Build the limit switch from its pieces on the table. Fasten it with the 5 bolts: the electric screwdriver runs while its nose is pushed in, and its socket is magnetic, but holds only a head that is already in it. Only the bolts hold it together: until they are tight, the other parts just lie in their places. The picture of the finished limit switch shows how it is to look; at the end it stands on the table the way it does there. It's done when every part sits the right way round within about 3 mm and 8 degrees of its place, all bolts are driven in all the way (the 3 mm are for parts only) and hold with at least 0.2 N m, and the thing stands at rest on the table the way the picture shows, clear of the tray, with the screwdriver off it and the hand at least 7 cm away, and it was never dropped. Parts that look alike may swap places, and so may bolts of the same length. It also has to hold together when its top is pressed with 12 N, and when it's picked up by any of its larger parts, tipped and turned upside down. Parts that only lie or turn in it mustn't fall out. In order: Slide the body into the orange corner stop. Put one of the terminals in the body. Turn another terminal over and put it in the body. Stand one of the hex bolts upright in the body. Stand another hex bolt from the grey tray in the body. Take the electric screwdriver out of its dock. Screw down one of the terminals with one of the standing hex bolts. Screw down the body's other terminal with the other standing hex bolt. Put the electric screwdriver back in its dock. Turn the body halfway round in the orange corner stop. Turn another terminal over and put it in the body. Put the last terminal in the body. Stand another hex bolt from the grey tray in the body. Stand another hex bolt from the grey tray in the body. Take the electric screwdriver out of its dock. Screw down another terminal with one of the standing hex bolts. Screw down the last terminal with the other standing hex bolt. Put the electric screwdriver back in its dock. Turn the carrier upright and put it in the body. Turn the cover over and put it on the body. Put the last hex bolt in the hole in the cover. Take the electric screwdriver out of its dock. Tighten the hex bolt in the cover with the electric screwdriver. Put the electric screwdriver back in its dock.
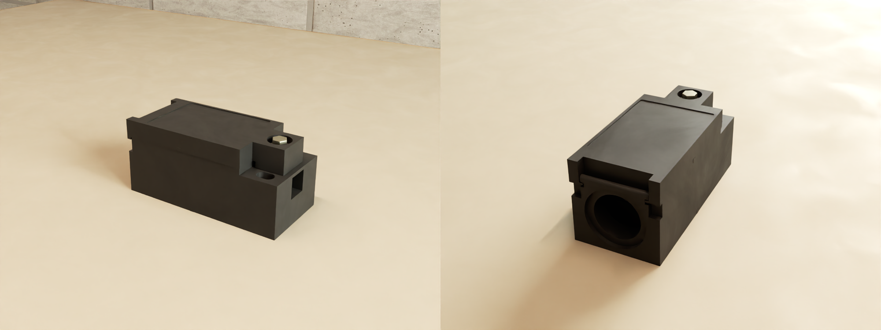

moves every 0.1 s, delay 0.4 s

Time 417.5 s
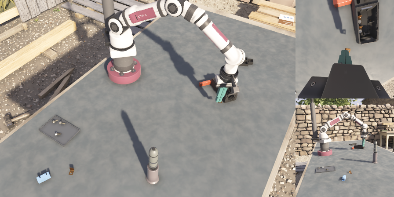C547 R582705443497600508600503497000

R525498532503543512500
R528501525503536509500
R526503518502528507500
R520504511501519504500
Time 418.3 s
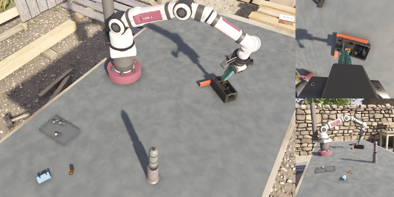C547 R595700470488595528535531412000

hold
hold
hold
hold
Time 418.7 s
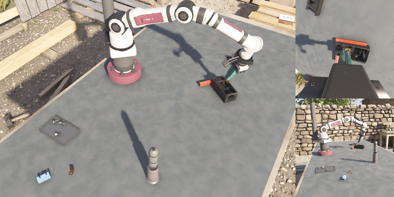C547 R598700471490595529529531409000

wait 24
R500503500
R501512500501500498500
R501522500502501495500
R501523500502502494500
R501514500501502496500
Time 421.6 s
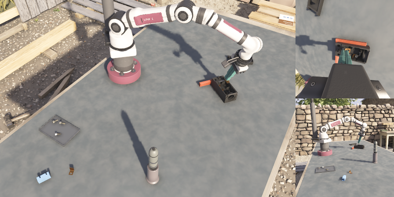C547 R598701471490595530529531409000

R501505500500501498500
R500501500
hold
hold
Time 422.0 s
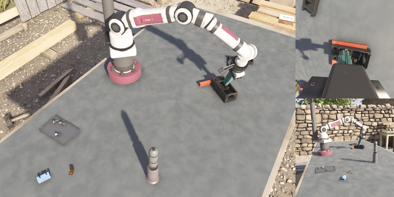C547 R598709471497595532529532410000

hold
hold
hold
hold
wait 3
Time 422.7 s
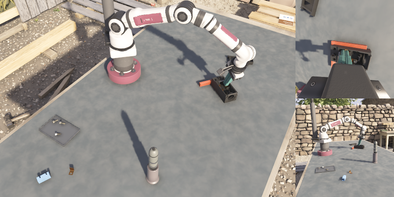C547 R598709471498595532529531410000

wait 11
R500500500500500500514
R500500500500500500512
hold
hold
hold
hold
R500499500
R500497499
R500493498
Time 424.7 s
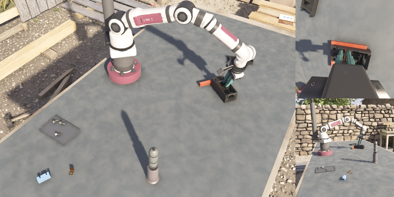C547 R598709471498595532529531410012

R499488498
R499486497
R499487497
R499491498
hold
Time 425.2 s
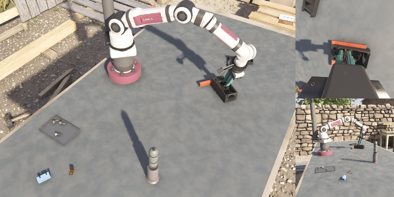C547 R598707470498595532529531410012

R500499500
hold
hold
hold
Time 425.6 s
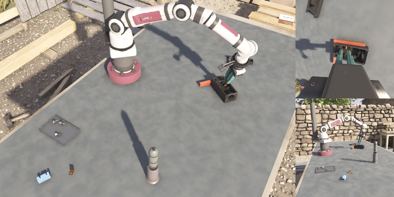C547 R598703469498595532529531410012

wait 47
R498499498
R495499493500501500500
R491498484500502500505
R485497474499502500500
R480496465499502500500
R476496458499503500500
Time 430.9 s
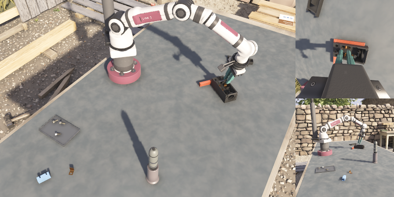C547 R597702469498595532529531410012

R472496455499503501505
R469497454498503501497
R467497455498504500500
R465496457498504500500
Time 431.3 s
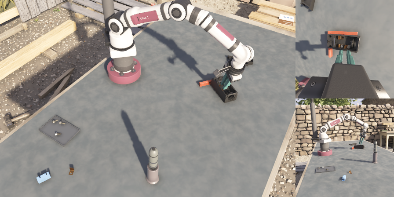C547 R590701457499595532526531408012

R463496458498503500507
R462496458498503500500
R461498459498503501500
R460499460497503501500
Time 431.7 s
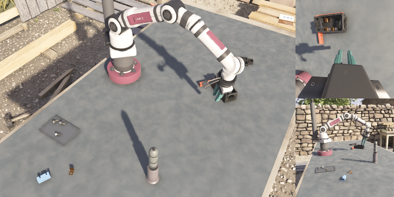C547 R577700437502595530521529407014

R459500461497504500500
R458500463497504500500
R457500465497503501500
R456500467497503501500
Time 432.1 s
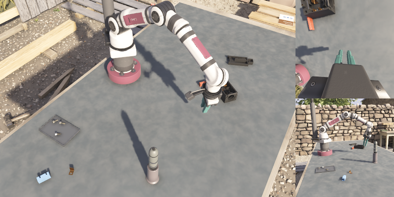C547 R561698420503596528516527405014

R455501469497503501500
R453501469497503501500
R452502470497503501500
R452502470497504501500
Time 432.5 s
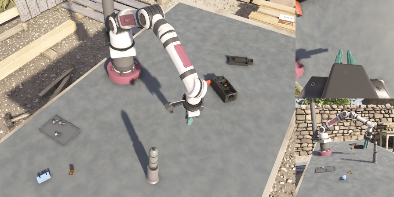C547 R543698405505597524511523403014

R452502472497504501500
R452503474497503501500
R450504476497503501500
R449504478497503501500
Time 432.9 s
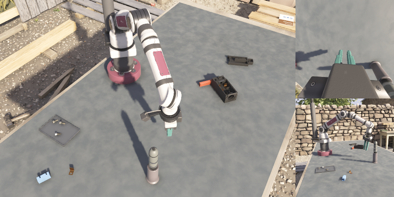C547 R523699392506598520506520402014

R447505480496503502500
R446505481496503502500
R447505482496503502500
R446506484496503502500
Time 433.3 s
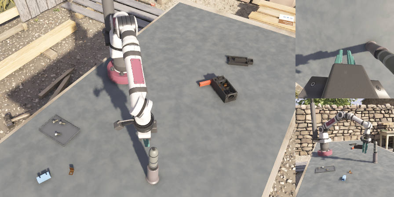C547 R502700381507598517501517401014

R445506486496503502500
R444506488496503502500
R444506489496503503500
R445506488495503504500
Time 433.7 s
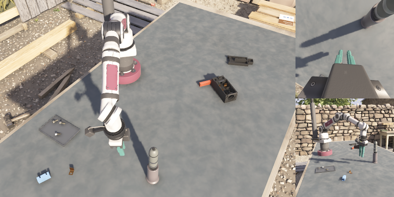C547 R480702374506599511496512401014

R448506488495503504500
R455506489495503503500
R464505492496502503500
R474503494497501503500
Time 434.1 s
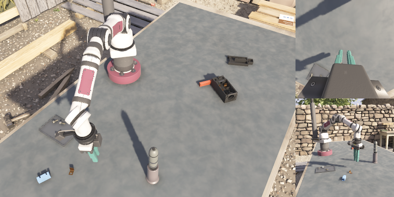C547 R456704369504600506492507401014

R484502496
hold
R499500499499500500500
R500500499
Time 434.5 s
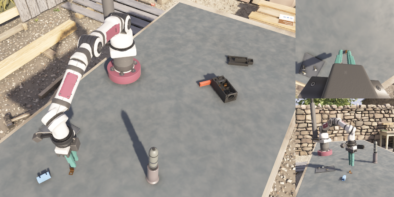C547 R438706365501600500488500401014

hold
hold
hold
hold
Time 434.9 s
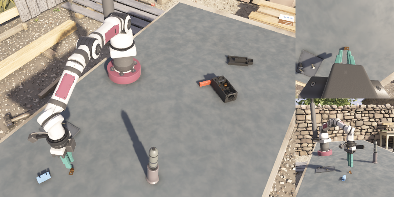C547 R436707365500600499488499401014

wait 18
R500502500
R498511501
R496524502499500501500
R495526502
R498515501
hold
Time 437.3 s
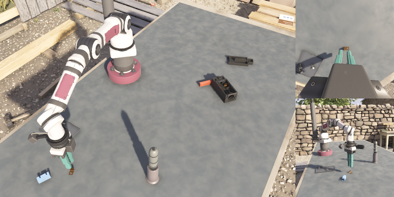C547 R436707364500600499488499401014

hold
hold
hold
hold
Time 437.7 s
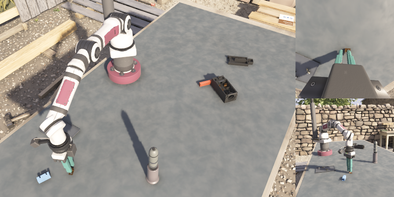C547 R434715365499600498488498401014

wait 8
R500500500500500500486
hold
hold
hold
hold
R500497500
R501494500
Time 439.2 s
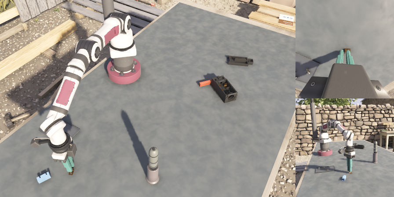C547 R434715365499600498488498401002

R507490503501500499500
R514487506502500499500
R524485510504499499500
R533484515506498499500
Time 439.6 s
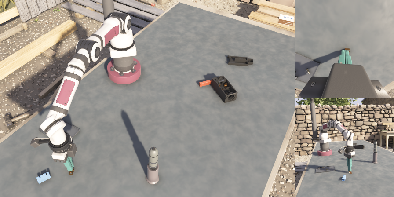C547 R434715365499600498488498401000

R542485519506498499500
R548488520506497499500
R551489519506497499500
R552488517505497500500
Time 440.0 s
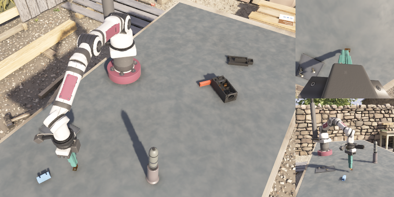C547 R440710367500600501488501401000

R552488517504497500500
R551489518504497500500
R551490519503496500500
R550491520503496501500
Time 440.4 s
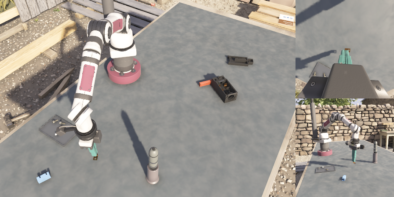C547 R459705375500600508492508401000

R550491520502496501500
R550491520501496501500
R550492522501496501500
R550493523501497500500
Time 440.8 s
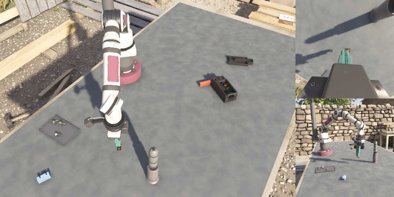C547 R481700383498599512497512401000

R549494524501497500500
R549494525500496501500
R548496526500496501500
R547498527499496500500
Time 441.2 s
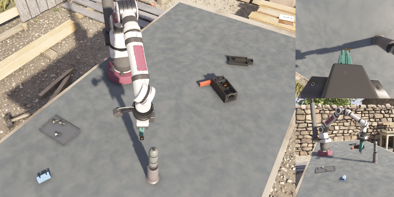C547 R499697390495599513502513401000

R546499529499496500500
R546500529499496500500
R545500529499496499500
R545500530499496499500
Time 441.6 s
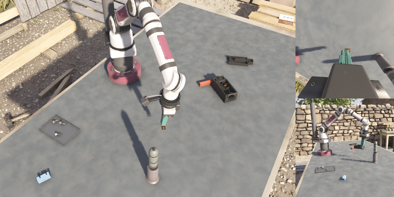C547 R522694402492599513507513401000

R545500531498496499500
R545501532498496499500
R545503533499496498500
R544504534499496498500
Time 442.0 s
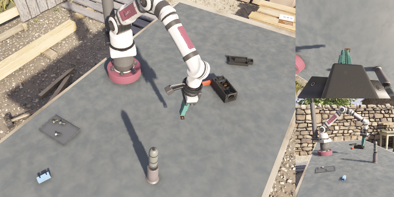C547 R541694414491599510513511401000

R543506536498496498500
R542507537498497497500
R541507538498497497500
R540506538499496497500
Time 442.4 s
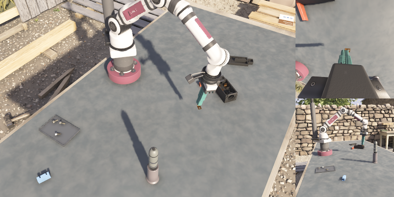C547 R560694427490599506519508402000

R540507537499496496500
R539508536499497496500
R534508533499497496500
R529507529499498496500
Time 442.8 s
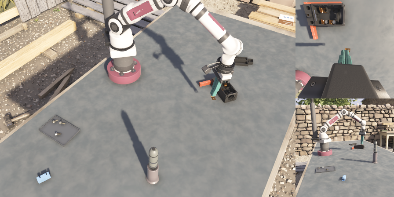C547 R575696440492600503524505403000

R522506522499498496500
R516505515
R509503507
hold
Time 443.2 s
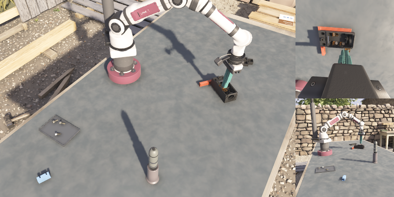C547 R591699456495600500529501404000

hold
R500500500500500499500
hold
hold
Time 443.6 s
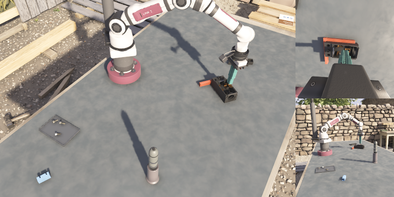C547 R600702464499600499531499405000

hold
hold
hold
hold
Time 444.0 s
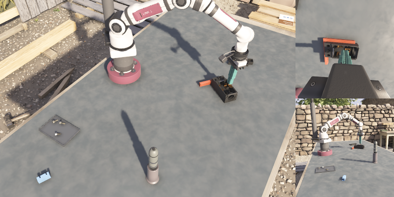C547 R600702464500600499531499405000

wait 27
R500501500
R501508500500500499500
R502521501501500497500
R502526501501500496500
R501518501500500497500
hold
R500501500500500499500
hold
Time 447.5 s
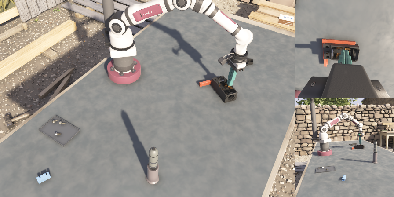C547 R600706464502600499531499405000

hold
hold
hold
hold
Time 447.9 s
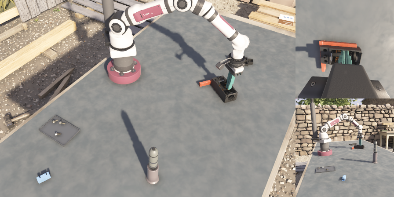C547 R601710465505600499531498405000

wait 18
R500500500500500500514
R500500500500500500512
hold
hold
hold
R500498500
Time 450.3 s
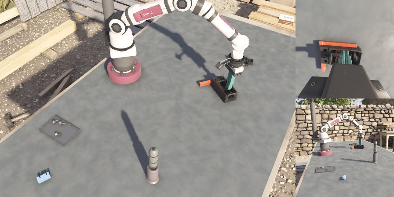C547 R601710465505600500531498405000

R500496500
R499491500
R498486499
R498486499
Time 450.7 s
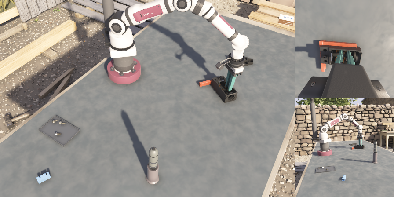C547 R601710465505600500531498405012

R498489500
R499493500
hold
hold
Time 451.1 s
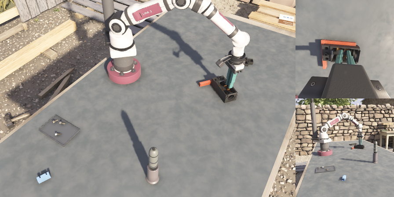C547 R600707464505600499531498405012

hold
hold
hold
hold
hold
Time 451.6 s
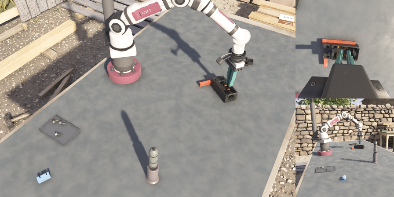C547 R600704464505600500531498405012

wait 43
R500500499
R498499494
R496497487500501500506
R493496476499502499500
R490495466499502499500
R484493458499503499500
R479492452498503500500
R475493451498503500500
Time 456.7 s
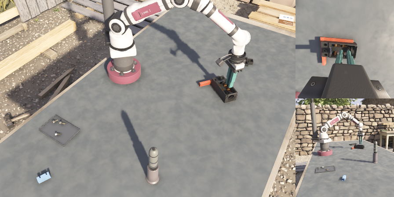C547 R599703460505600499530498405016

R472494453498503500500
R469495454498503500500
R466495454498504501500
R465495455498504501500
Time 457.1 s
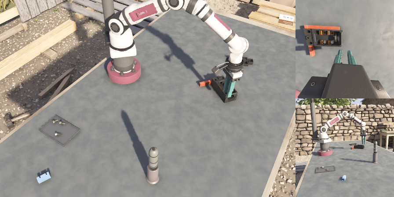C547 R592700445506600498527496404018

R464496457498503501500
R461498460498503501500
R459498462498504502500
R457497464498504502500
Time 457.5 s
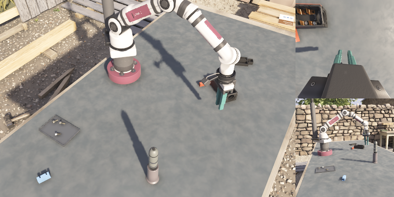C547 R580698425506600496522495403018

R455495467499503502500
R453496469499503502500
R452497471499503502500
R451498474499503502500
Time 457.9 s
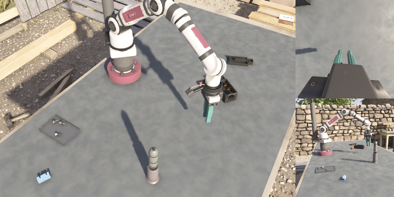C547 R561697406505600493516493402018

R451498477500503502500
R449500479500504503500
R448500481500504503500
R446501485500503502500
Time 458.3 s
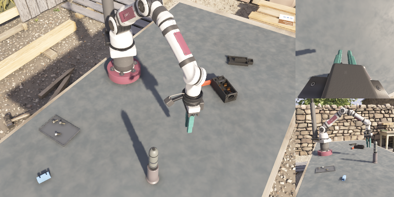C547 R541695393503600493512492401018

R445502488501503502500
R444502491501504503500
R443502494501504503500
R443501497501503502500
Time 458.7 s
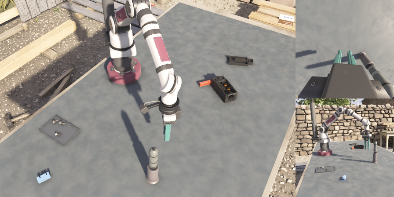C547 R519695385501600493507493401018

R443502500502503502500
R444503503502504502500
R444504506503504502500
R444504509503503502500
